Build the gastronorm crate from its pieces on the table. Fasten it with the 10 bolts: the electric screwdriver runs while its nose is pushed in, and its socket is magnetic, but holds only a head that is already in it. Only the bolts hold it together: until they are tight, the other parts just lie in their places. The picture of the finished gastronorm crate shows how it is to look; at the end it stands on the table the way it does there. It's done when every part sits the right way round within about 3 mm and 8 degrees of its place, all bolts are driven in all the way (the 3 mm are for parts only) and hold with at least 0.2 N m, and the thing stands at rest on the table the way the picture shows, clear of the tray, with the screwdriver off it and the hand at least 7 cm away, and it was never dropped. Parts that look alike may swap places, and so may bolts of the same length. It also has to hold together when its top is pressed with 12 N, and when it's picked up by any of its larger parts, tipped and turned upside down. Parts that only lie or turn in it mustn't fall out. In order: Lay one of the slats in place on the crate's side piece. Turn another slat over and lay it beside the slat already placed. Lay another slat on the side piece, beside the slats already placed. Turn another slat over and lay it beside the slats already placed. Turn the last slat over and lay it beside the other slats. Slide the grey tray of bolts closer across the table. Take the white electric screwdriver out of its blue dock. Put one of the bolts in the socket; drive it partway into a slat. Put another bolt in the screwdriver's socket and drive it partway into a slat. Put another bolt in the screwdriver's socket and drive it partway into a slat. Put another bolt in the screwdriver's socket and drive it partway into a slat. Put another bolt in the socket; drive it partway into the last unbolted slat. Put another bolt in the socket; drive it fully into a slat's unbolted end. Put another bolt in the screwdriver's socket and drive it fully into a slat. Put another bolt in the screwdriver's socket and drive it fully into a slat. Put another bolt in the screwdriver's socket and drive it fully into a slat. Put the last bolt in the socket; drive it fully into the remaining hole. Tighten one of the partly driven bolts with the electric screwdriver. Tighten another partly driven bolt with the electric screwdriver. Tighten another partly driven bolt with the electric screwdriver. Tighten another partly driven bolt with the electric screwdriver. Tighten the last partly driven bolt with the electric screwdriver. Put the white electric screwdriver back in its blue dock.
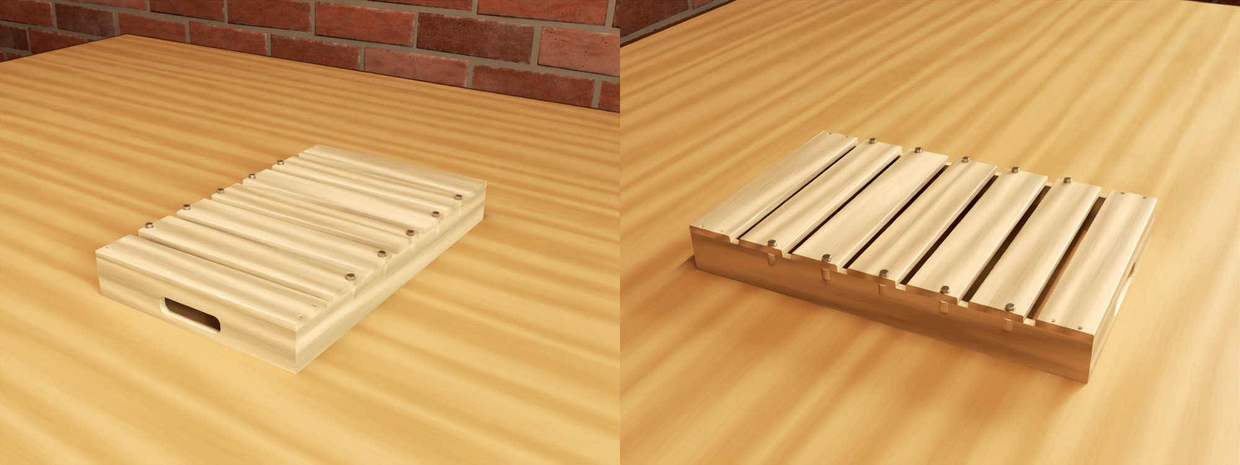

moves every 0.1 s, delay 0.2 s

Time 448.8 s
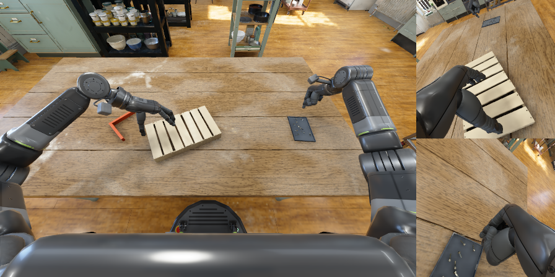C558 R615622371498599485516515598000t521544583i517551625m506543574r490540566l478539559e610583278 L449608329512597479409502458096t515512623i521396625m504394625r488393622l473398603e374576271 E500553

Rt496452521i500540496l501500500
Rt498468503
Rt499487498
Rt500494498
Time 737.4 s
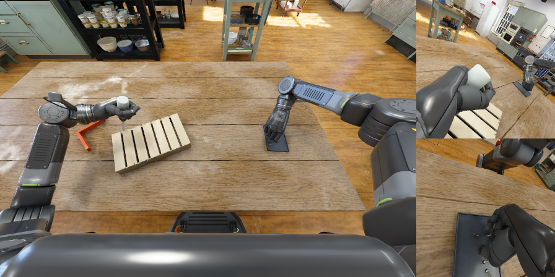C558 R578633334515599491449500414003t517535606i519560608m506544574r490540566l479539560e605560295 L439594333588541475468509406000t535437603i520464570m506465569r491470565l479471564e385602249 E500553

R502500499
R503503498
R505506497
R506509496
R506510496 Lr499487488
R505510497
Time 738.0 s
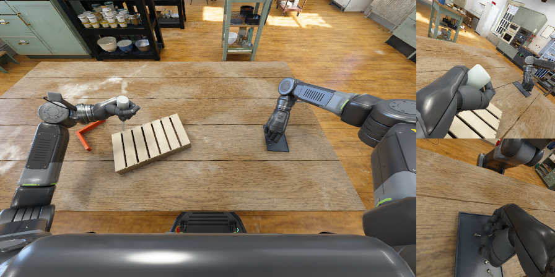C558 R580635333515599491449500414003t517535606i519560608m506544574r490540566l479539560e605561294 L439594333588541475468509406000t535437603i520464570m506465569r491470565l479471564e385602249 E500553

R503507498 Ll499488483
R502506499
R501503499
R500502499
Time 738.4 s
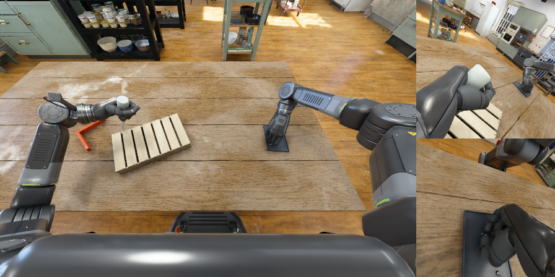C558 R581639332515599491449500414003t517535606i519560608m506544574r490540566l479539560e605563294 L439594333588541475468509406000t535437603i520464570m506465569r491469565l479471564e385602249 E500553

Rt500499501
Ri499501500 Lm500488489
hold
Ri499501501
hold
Rt500498501
R501502499t500500501i500500501
Rt500501500i500499500
Rt500503499i500497499m500500498r500500498l500501498 Li500491486
R501503499t501506498i501495498m500500497r500500497l501500497
Rm500500497
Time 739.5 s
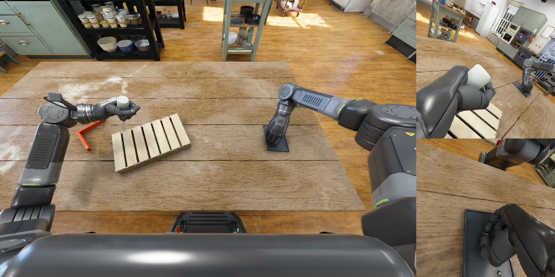C558 R581640333514599491449500414002t518535606i518559607m506544574r490540566l479539560e605563294 L439594333588541475468509406000t535437603i520464570m506465570r491469565l479471564e385602249 E500553

Rt500503499m500500497r500500497l501501497 Li501491486
Rm500500497r500500497l501500497
R501502499t499497502i499502502m500500497
Rm500500497r499501498l500500498
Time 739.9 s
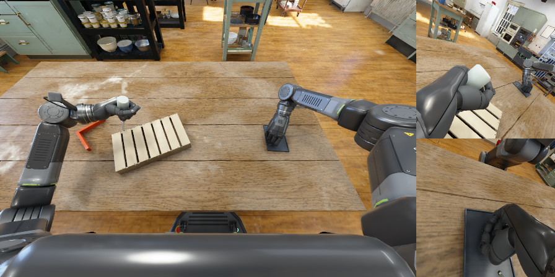C558 R581640332514599491449500414000t518540603i519555605m507544570r491540562l479540556e605563294 L439594333588541475468509406000t535436603i519464570m506465570r491469565l479471564e385602249 E500553

R501503499m500500499r499501500l499501500 Lr498487488
Rt499496502i499503502m500500502r499501501l499500501 Lm499489489
Rm500500503r500500503l500500503
Rt499497502i499502502m500500504
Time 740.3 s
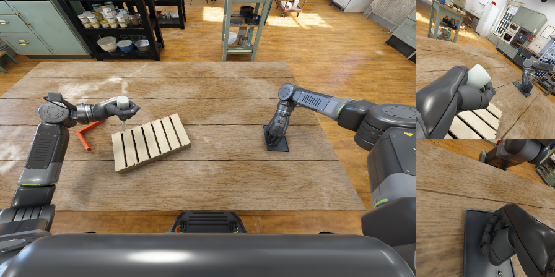C558 R581640333514599491449500414000t518540604i519555605m507544567r490541560l479540554e605563294 L439594333588541475468509406000t535437603i520464570m506465570r491469565l479471564e385602249 E500553

Rt500500501i500500501m500500501r500500501l501500501
Rt500501501i500499501m500500498r500501498l500500499 Ll499488484
Rt500503500i500498500r500500497l500500498
R501502499i500497500m500500497r500500497l501501498
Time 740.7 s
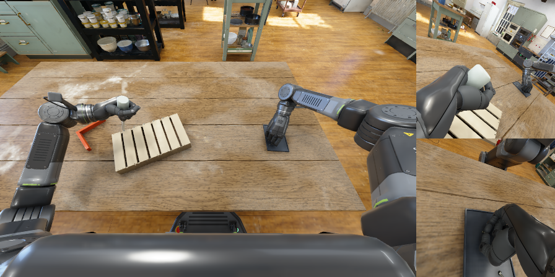C558 R581640333514599491449500414000t518540603i519555605m507544570r490541562l479540556e605563294 L439594333588541475468509406000t535437603i520464570m505465570r491469565l479471564e385602249 E500553

Rt500503500m500500497r500501497l501501498
R501503499m500500497r500501497l501501498
Rm500500497l500500498
Rt500503499m500500497r500501498l500500498
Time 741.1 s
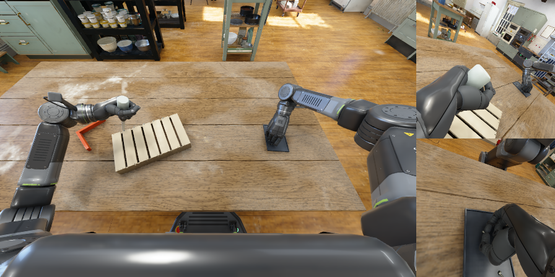C558 R581640333514599491449500414000t518540604i519554606m507544566r490542559l479541554e605563294 L439594333588541475468509406000t535437603i520464570m505465570r491469565l479471564e385602249 E500553

Ri500497499m500501498r500501498l500501498
Li502491486m500489489
Rm500501499l500501499
Ll499489483
hold
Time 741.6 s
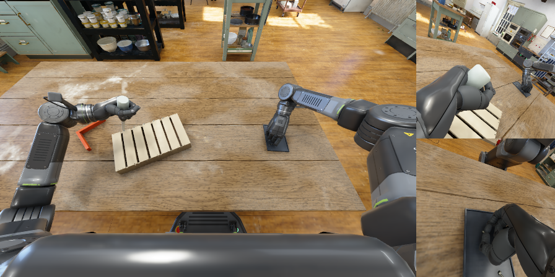C558 R581640333514599491449500414000t518540604i519554605m507545563r490543556l478542551e605563294 L439594333588541475468509406000t535437603i520464570m506465570r491469565l479471564e385602249 E500553

Li501491486
hold
hold
hold
Lm500489488
Ll500488483
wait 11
Ll499489483
hold
hold
hold
Lr499488488
Lm500489489
hold
hold
hold
R501502499 L502497499
R500500499 L506494498500500500500l499489482
R500497498 L512489495499501499500
R498492497 L521480491498502496500
R495485495501502500500t500504499i501496499 L530472488497503494500
R487482489502506501500 L536466486496503493500
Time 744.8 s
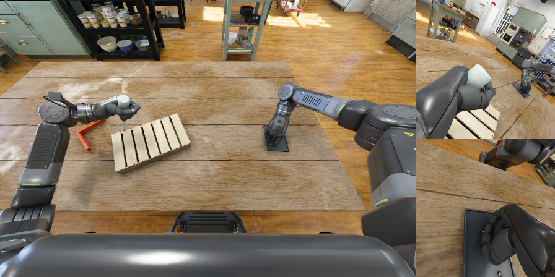C558 R581640332515599491449500414000t518541604i519554606m507545563r490543556l478542551e606563294 L442591332588539473468509406000t535437603i520464570m506465570r491469565l478471564e385602250 E500553

R479484482503509502500i501496498 L539464485495503493500
R469488476504513503500t501505498i501495497 L539464486495503492500m499489489
R462491472505516504500e521494481 L539465487494503491500
R460491471505518505500 L539465488493503491500
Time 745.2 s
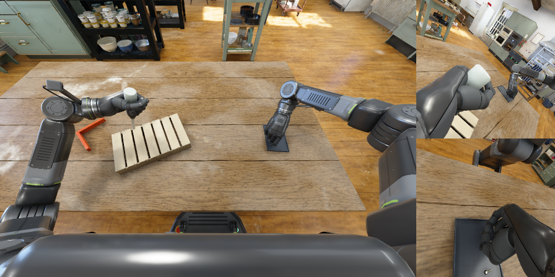C558 R574633327513599493442502419000t518541605i519554607m507545563r490543556l478542551e612560288 L457577326591527467464506407000t535437603i520464570m506465570r491469565l478471564e387603253 E500553

R461491472504519505500 L541465489493502492500
R463491473503519505500 L542464490492502492500
R464492473502519506500 L543464492491502492500
R466492475501519506500 L544466495491501492500i500491486
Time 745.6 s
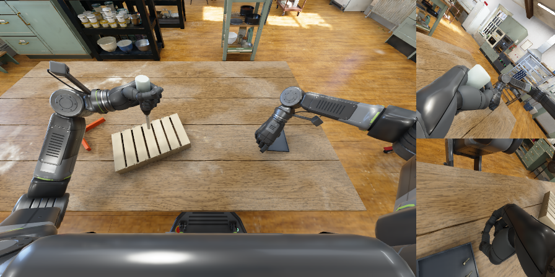C558 R558631320506600497423503436000t518541605i520554607m507545563r490543556l478542551e620560284 L474564324592512462462501408000t535437603i520464570m505465570r491469565l478471564e391604264 E500553

R468493478501519507500e509498487 L546469498490500492500l500488483
R470494482500518507500 L546471500490500492500
R471494484500518507500 L548473501491499492500i501491486
R473495486499519506500 L549477501493498491500m500489489
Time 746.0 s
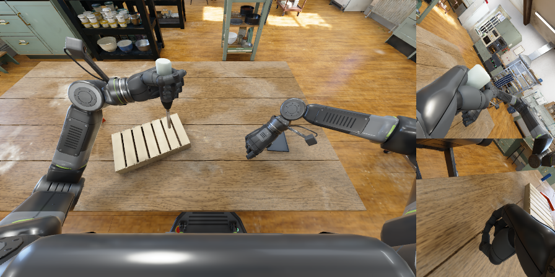C558 R544628310498600499409497458000t518541605i520554607m507545563r490543556l478542551e624559279 L493550323591494460459493409000t535437603i519464570m505465570r491469565l479471564e400602277 E500553

R475494488499519507500 L551480499496498490500
R478494489498518508500 L552484496501499488500r498488488
R480494490497517508500 L551488492505499488500
R480494493497517508500 L550491487509500487500
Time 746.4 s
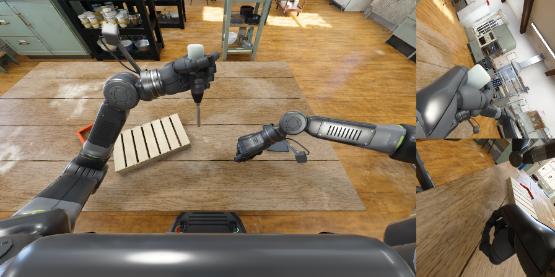C558 R533626306488599499402488484000t518541605i520554607m507545563r490543556l478542551e626560275 L513541323590478461459491409000t535437603i520464569m505465569r491469565l479471564e416605287 E500553

R481495496497517508500 L547492484511501487500e543511503
R483496496496517508500 L543494483512501488500e527499509
R484497497495517509500 L537495485512501490500e512487517
R485497498495517509500 L526497489509501493500
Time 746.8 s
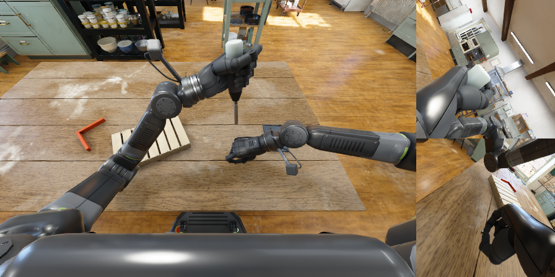C558 R525625304477597498403477508000t518541605i520554607m507545563r490543556l478542551e627561274 L533537317583467456457510410000t535437603i520464569m505465569r491469565l479471564e432609290 E500553

R487497500495516509500 L516498495506501496500e503488513
R489497501495515510500 L507499498503500498500l499489484e500492507
R491497502494515511500
R492497503493515511500
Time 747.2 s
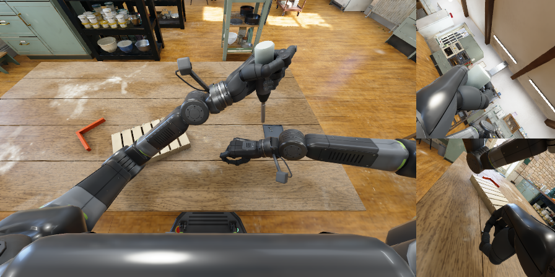C558 R519624303464593498411467532000t518541605i520554607m507545563r490543556l478542551e627564272 L543536313579464451457524413000t535437603i520464569m505465569r491469565l479471564e434603295 E500553

R494498504493514512500
R497497506493513512500 Li502491486
R499497507492512512500
R500496507492512513500
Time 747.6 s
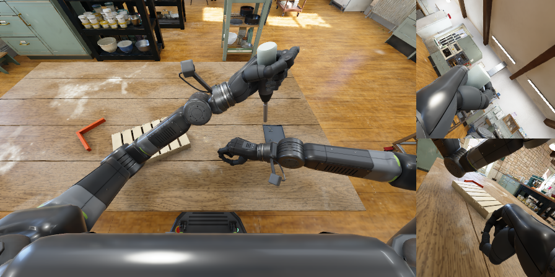C558 R516623305449586498426458552000t518541605i520554607m507545563r490543556l478542551e628572266 L543536313579463451457524413000t535437603i520464569m505465569r491469565l479471564e434604295 E500553

R501496507491511514500
R503496508491509514500
R504495509491508514500 Li501491486
R506495509490507515500
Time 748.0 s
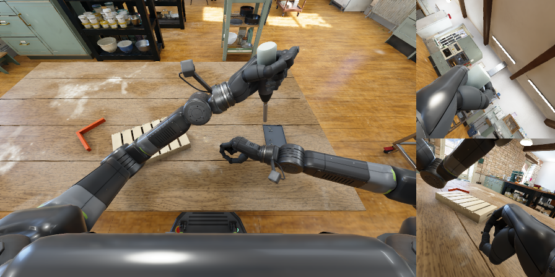C558 R516621308434575497444453568000t518541605i520554607m507545563r490543556l478542551e628576261 L543536313579463451457524413000t535437603i520464569m505465569r491469565l479471564e434604295 E500553

R508495507489506515500
R510494507489505515500
R510494506489504514500
R511493506488503515500 L499498499r499488488
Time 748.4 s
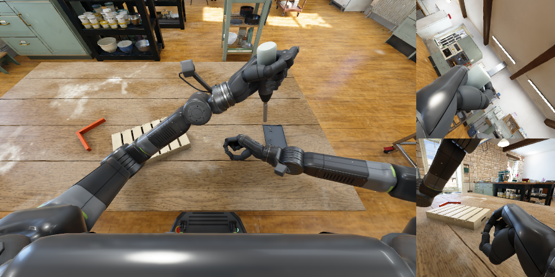C558 R518618312419558495461454580000t518541605i520554607m507545563r490543556l478542551e629571263 L543536313579463451457524413000t535437603i520464569m505465569r491469565l479471564e434604295 E500553

R512493506488502515500
R513492505488501515500
R514490505487500514500
R515489505487499514500
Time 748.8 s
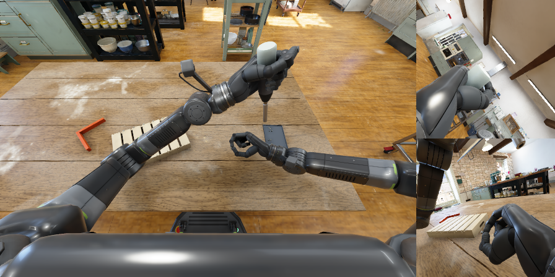C558 R523615315408538490474461588000t518541605i520554607m507545563r490543556l478542551e629568264 L543536313579463451457524413000t535437603i520464569m505465569r491469565l479471564e434604295 E500553

R515489504487498514500
R516490503487498514500 Ll499488484
R517489503487497513500
R518490503486497513500 Lm500489489
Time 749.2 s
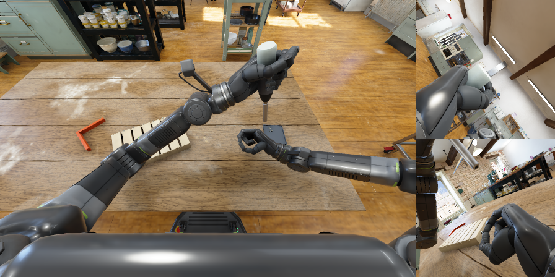C558 R529610316403516483479473594000t518541605i520554607m507545563r490543556l478542551e630566265 L543536313579463451457524413000t535437603i520464569m505465569r491469565l479471564e434604295 E500553

R518490504486497513500
R517490503486496512500
R515489503487496511500
R513488502489497509500
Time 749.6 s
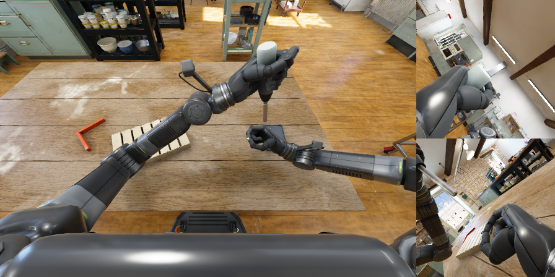C558 R537606318403494478479488597000t518541605i520554607m507545563r490543556l478542551e630564264 L543536313579463451457524413000t535437603i520464569m506465569r491469565l479471564e434604295 E500553

R510488500491498507500
R506490499495498504500
R502492499498499502500
hold
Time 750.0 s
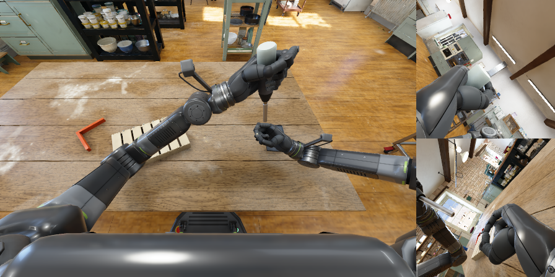C558 R543601319405479476476500597000t518541605i520554607m507545563r490543556l478542551e631563263 L543536313579463451457524413000t535437603i520464569m506465569r491469565l479471564e434604295 E500553

hold
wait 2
Rt501504498
hold
hold
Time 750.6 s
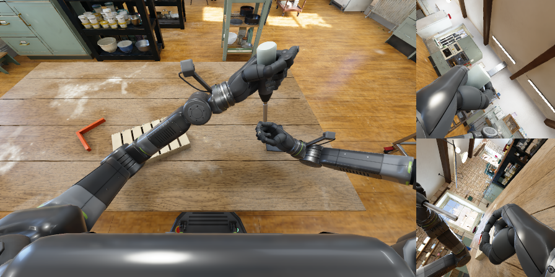C558 R543600319405478476475500597000t518541605i520554607m507545563r490543556l478542551e631562263 L543536313579463451457524413000t535437603i520464569m506465569r491469565l479471564e434604295 E500553

Li500491486
hold
hold
hold
Lr498487489
Li501491486
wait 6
Lm500488490
hold
hold
Li502491486
Lr499488488
Lm500489489
hold
R499499499500501500500 L500499498501500501500
R499499498500503500500 L502501498501500502500
L506503497501500505500r498488488
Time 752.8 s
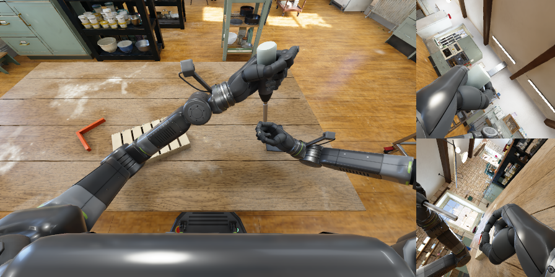C558 R543600319405478476475500597000t518541605i520554607m507545563r490543556l478542551e631562263 L543536313579464451457524413000t535437603i520464569m506465569r491469565l479471564e434604295 E500553

L511506497502499508500
L515508496502499510500i501491486
L517510495502499512500
L517511495502499512500
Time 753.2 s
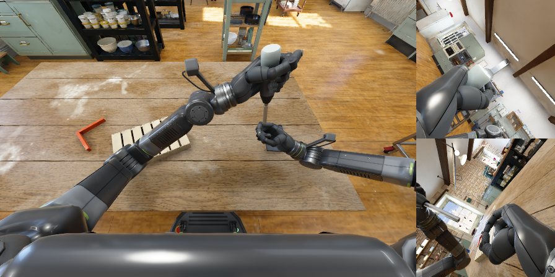C558 R543600319405478478478500598000t518541605i520554607m507545563r490543556l478542551e632563262 L547539312582471451456523413000t535437603i520464569m506465569r491469565l479471564e438605294 E500553

L517511495503499512500m499489489
L515511495503500511500
L512510496502500509500
L507509498501499506500
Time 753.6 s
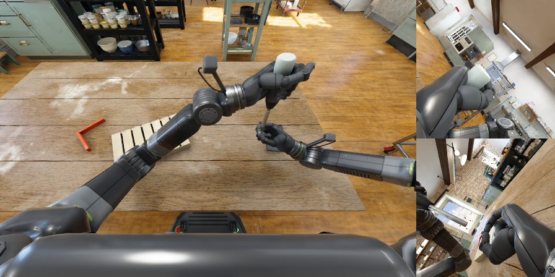C558 R543600319405478478478500598000t518541605i520554607m507545563r490543556l478542551e632563262 L555544311586485451454517413000t535437603i520464569m505465569r491469565l479471564e443605295 E500553

L503508498501499503500
L500506498501500502500
L499504498
L499502499m500489489
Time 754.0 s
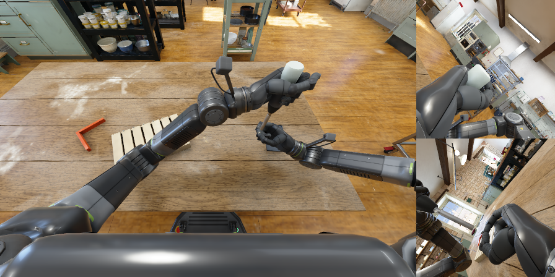C558 R543600319405478478478500597000t518541605i520554607m507545563r490543556l478542551e632563262 L558549310587492452453515413000t535437603i520464569m505465569r491469565l479471564e444605294 E500553

hold
hold
R500498499 L498499499
hold
